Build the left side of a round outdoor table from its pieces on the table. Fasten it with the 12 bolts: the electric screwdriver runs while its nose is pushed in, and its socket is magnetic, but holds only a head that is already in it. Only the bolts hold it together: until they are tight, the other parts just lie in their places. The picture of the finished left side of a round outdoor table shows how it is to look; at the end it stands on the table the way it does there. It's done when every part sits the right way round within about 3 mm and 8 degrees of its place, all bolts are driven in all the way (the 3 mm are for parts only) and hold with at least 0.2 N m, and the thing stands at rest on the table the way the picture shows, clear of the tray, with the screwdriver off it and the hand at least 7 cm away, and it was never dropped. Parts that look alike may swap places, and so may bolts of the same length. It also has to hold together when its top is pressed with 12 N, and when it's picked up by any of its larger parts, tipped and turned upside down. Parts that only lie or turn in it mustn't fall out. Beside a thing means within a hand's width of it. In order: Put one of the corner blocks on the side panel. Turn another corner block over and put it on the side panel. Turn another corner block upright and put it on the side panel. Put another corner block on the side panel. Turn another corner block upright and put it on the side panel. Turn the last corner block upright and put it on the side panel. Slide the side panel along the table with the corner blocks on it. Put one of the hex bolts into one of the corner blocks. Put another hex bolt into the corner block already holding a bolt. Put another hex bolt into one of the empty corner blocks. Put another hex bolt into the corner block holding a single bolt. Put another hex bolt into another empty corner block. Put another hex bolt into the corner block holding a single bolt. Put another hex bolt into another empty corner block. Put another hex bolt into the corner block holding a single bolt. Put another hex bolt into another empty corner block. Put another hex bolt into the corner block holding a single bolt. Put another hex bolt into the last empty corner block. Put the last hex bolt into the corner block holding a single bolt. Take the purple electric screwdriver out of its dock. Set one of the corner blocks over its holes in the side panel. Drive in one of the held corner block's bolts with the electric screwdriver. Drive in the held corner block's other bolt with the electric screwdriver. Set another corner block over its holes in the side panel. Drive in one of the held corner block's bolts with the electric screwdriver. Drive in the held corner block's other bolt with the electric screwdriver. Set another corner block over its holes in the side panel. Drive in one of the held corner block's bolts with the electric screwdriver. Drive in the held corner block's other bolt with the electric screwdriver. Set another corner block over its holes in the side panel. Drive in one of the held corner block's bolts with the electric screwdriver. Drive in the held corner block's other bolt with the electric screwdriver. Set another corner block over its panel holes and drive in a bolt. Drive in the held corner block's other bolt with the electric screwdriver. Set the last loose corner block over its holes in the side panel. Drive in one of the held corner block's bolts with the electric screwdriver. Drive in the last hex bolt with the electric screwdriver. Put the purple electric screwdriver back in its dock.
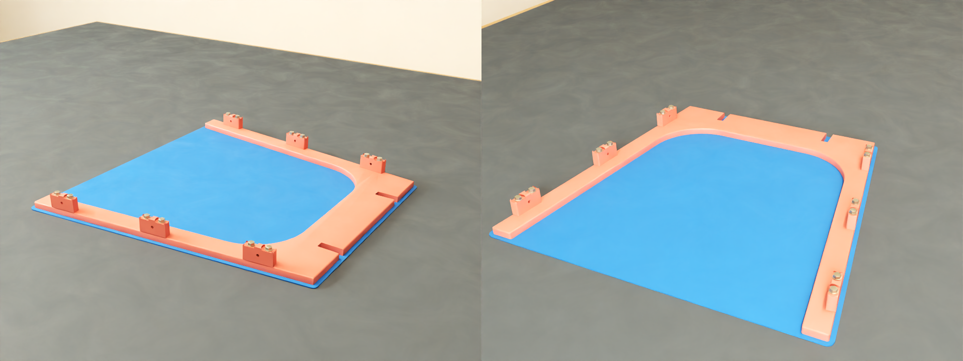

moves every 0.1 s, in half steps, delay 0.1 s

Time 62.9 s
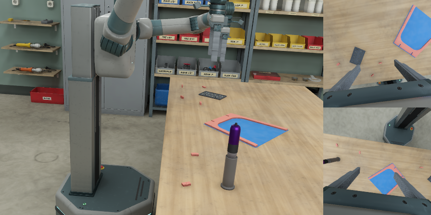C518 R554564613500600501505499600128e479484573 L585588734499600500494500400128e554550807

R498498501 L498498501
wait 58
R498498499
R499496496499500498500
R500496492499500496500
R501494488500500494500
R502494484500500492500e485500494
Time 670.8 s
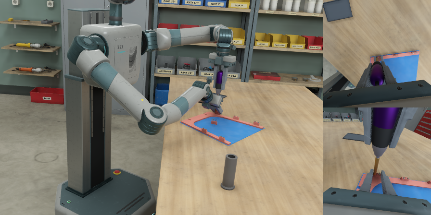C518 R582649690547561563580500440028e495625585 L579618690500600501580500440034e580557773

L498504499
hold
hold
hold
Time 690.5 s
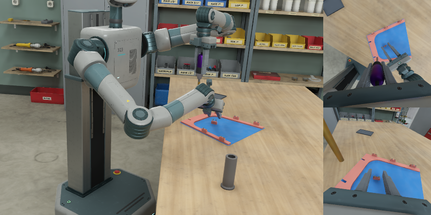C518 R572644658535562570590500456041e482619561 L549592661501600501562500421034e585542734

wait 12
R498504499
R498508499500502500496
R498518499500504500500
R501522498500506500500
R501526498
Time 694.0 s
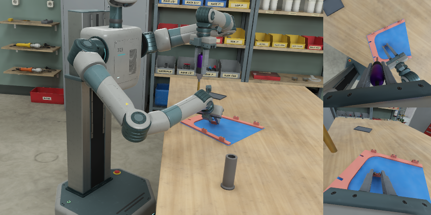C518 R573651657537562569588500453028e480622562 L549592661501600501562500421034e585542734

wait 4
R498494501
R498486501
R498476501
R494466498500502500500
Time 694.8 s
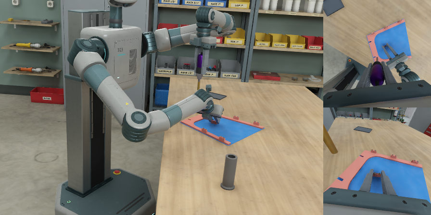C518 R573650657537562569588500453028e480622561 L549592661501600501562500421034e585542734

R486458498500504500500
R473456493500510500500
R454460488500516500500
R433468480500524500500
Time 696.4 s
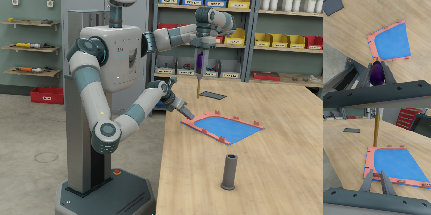C518 R541642647562562549562500421028e453630550 L549592661501600501562500421034e585542734

hold
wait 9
R498502501 L493498494
R498508501 L488502484
R498514501 L476510467
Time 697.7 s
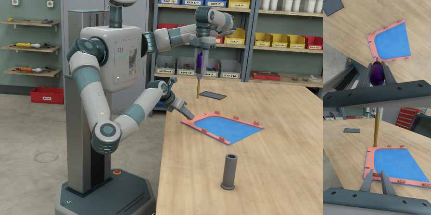C518 R541642647562562549562500421028e453631550 L549593660501600501562500421034e585542734

R498520501 L464516449e498496437
R498522501 L458524439
R498522501 L460530442
R498520501 L469538454
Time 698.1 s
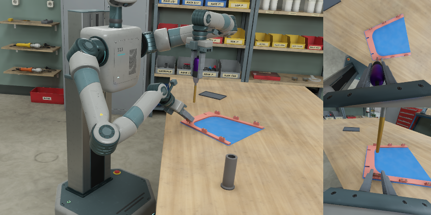C518 R541646647562562549562500421028e452632551 L543596652502600501562500421034e585541725

R498516501 L481546472
R498512501 L491550487
R498510501 L497552497
R498508501 L498546501
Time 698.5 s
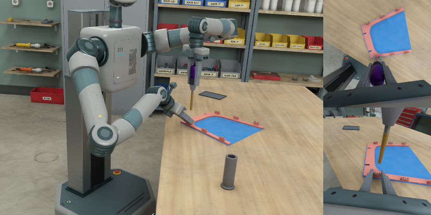C518 R541649647562562549562500421028e450634551 L541604647502600501562500421034e585545717

L499536502
L499522502
hold
hold
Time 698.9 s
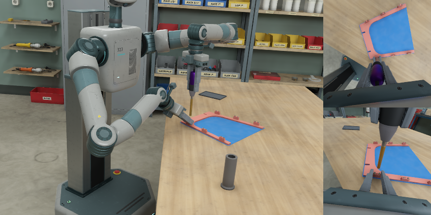C518 R541649647562561549562500421028e449635551 L541610647501600501562500421034e586550717

L498498501
hold
hold
hold
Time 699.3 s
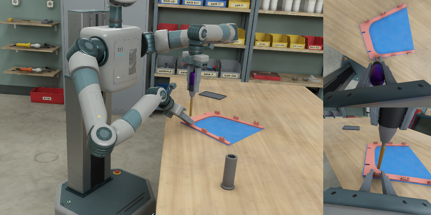C518 R541649647562561549562500421028e449635551 L541611647501600501562500421034e586550717

hold
hold
hold
hold
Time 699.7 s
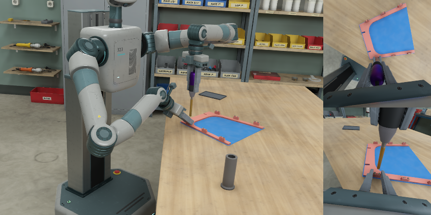C518 R541649647562561549562500421028e449635551 L541611647501600501562500421034e586550717

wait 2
L497500495
L496502491
L495508486
L495510486e499504487
L497510489
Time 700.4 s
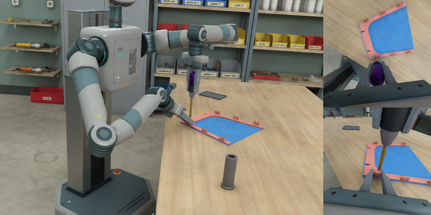C518 R541649647562561549562500421028e449635551 L540612646501600501562500421034e586550715

L498506493
L499502498
hold
hold
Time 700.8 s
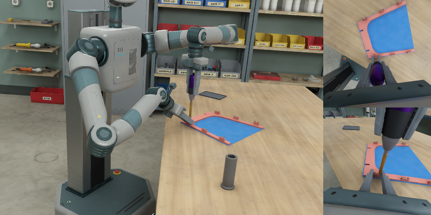C518 R541649647562561549562500421028e449635551 L540614644501600501562500421034e586551714

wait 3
L499498502
L499502502
L499504502
L499506502
L499506502
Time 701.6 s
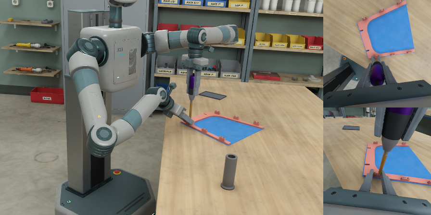C518 R541649647562561549562500421028e449635551 L540614645501600501562500421034e586551714

L499506502
L499506502
L498506501
hold
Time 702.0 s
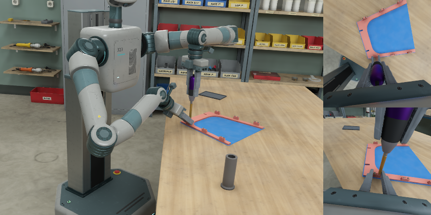C518 R541649647562561549562500421028e449635551 L540615645501600501562500421034e586552714

L498506501
hold
L499506502
hold
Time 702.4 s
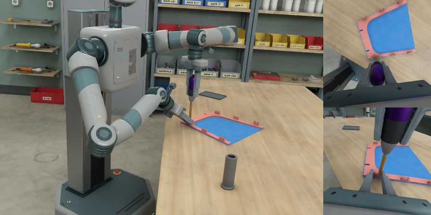C518 R541649647563561549562500421028e449635551 L540616645501600501562500421034e586553714

L500504500
hold
L500506500
hold
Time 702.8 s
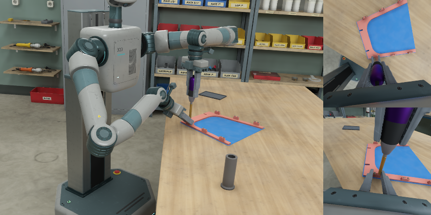C518 R541649647562561549562500421028e449635551 L540616645501600501562500421034e586553714

hold
hold
R498502501 L499506502
hold
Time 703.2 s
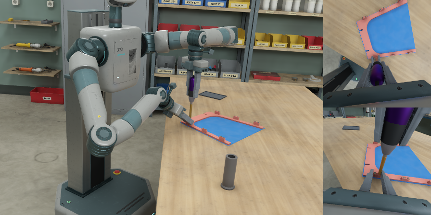C518 R541649647563561549562500421028e449635551 L540616645501600501562500421034e586553714

hold
hold
L498506501
R498502501500500500500
